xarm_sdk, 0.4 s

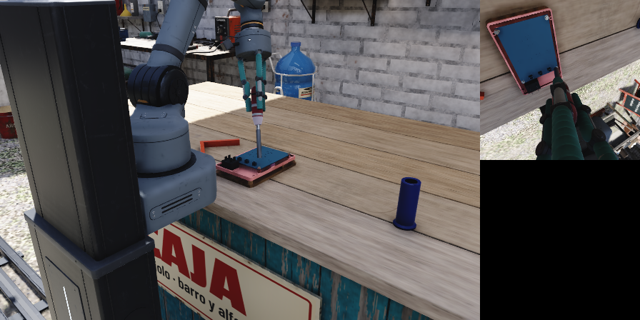R 468 99 946, -28 -32 -90, 53 -84 14, 30. Base. Camera -356 -622 1242, 67 64 -38, 69 -73 -2
arm.set_servo_cartesian([468.3, 99.3, 946.0, 171.4, 24.0, 28.9])
arm.set_gripper_position(199)
base.move(0.0, 0.0, 0.0)

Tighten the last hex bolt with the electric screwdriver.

arm.set_servo_cartesian([521.0, 124.3, 977.3, 176.5, 9.0, 30.3])
arm.set_gripper_position(3)
base.move(0.0, 0.1, 0.0)
